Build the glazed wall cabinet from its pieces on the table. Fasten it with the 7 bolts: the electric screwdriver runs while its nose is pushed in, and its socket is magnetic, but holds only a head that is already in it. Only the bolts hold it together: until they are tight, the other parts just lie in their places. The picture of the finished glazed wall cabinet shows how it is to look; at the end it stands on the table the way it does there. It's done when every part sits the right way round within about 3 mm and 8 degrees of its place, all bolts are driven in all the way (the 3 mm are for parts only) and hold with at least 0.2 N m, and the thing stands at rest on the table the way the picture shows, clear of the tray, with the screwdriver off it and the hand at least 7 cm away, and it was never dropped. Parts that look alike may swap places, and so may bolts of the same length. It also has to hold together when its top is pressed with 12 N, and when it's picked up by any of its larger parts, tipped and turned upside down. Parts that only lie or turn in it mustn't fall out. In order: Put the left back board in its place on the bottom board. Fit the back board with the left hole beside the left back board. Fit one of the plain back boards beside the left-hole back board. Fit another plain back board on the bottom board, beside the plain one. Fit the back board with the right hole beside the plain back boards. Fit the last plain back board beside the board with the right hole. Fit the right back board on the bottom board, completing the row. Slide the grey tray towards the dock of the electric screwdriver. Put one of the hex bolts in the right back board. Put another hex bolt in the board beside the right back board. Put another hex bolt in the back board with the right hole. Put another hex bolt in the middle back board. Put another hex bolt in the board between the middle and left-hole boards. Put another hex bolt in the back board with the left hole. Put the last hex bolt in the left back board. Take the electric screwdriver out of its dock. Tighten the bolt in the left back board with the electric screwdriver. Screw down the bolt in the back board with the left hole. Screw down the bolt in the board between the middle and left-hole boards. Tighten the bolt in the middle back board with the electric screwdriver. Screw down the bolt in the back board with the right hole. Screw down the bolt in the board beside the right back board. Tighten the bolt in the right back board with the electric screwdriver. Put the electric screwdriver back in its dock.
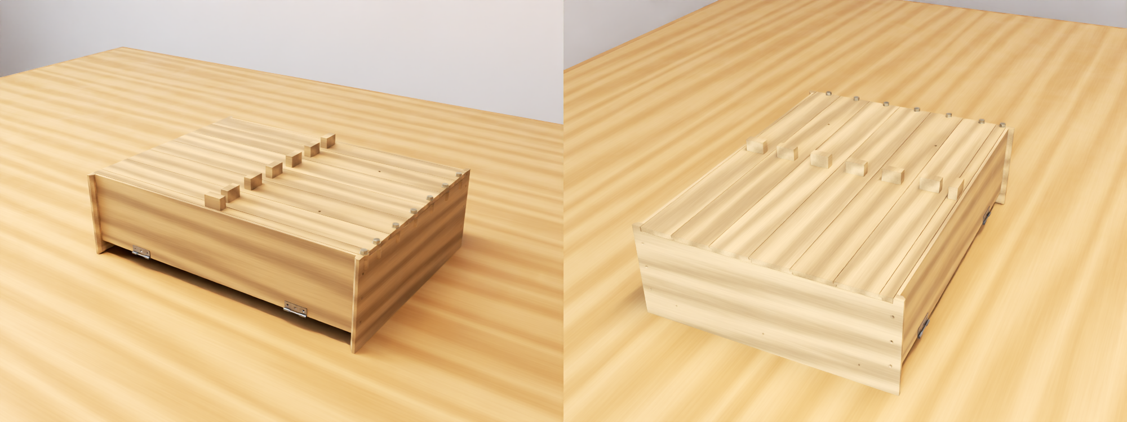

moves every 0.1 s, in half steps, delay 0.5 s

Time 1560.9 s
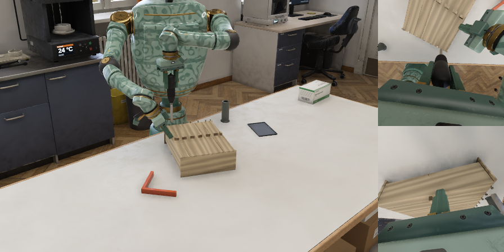C524 R482688632550586513475500597000e413625682 L482643664500600500413500451035e548598694

hold
hold
hold
hold
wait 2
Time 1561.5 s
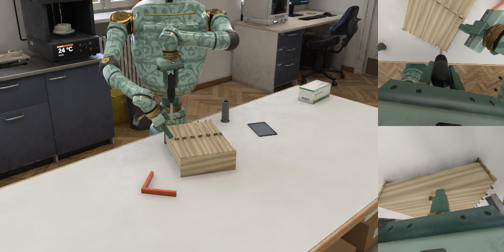C524 R482688632550586513475500597000e413625682 L482643664500600500413500451035e548598694

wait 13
L496500497
L491502496
L489502497
L489500497
L492502497
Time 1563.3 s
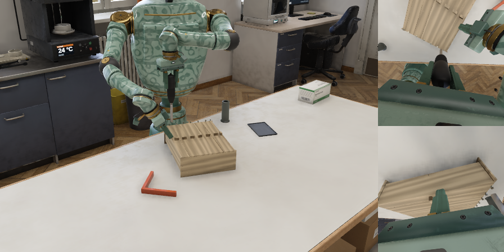C524 R482688632550586513475500597000e413625682 L482643664500600500413500451035e548598694

L496502497
L499504498
hold
L500502500
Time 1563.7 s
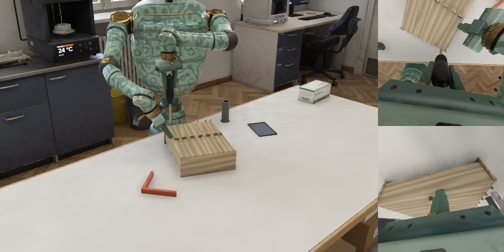C524 R482688632550586513475500597000e413625682 L480644664500600500413500451035e546598694

L500502500
hold
L500500500
hold
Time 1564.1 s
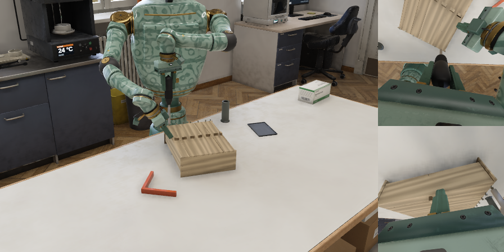C524 R482688632550586513475500597000e413625682 L479645663500600500413500451035e544599694

L500502500500502500500
L501502502500514500500
L501502502500526500500
L500502500500530500500
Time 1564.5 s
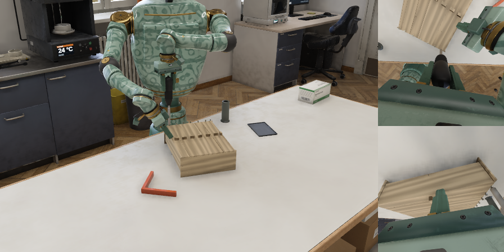C524 R482688632550586513475500597000e413625682 L479645663500600500413500451035e544599694

L500502500502532499500e493518504
L499502498502532499500
L500502500500532500500
L500502500500532500500
L500502500500532500500
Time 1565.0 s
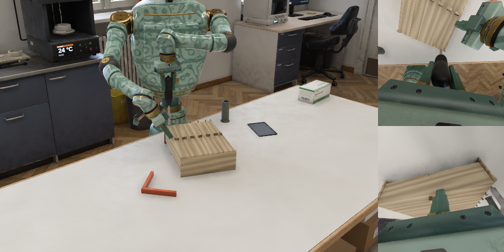C524 R482688632550586513475500597000e413625682 L479645663500600499408500460035e544600694

L502502499500532500500
L502502499501532502500
L502502499501532502500
L500502500500532500500
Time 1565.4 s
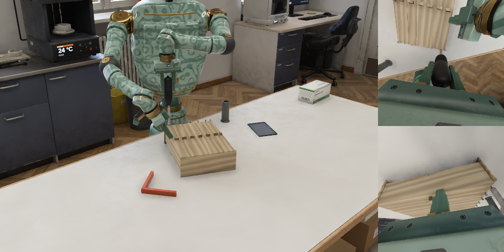C524 R482688632550586513475500597000e413625682 L479645663500600499401500486035e543603695

L500502500500532500500
L500502500502532499500e495518503
L500502500502532499500
L500502500500532500500
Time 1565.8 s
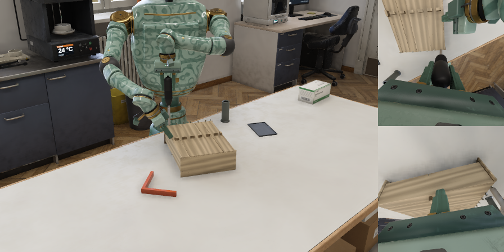C524 R482688632550586513475500597000e413625682 L479646663500600500400500509035e543605695

L503502501500532500500
R501508502 L503502501500532500500
L500504500502532499500
L500502500502528499500
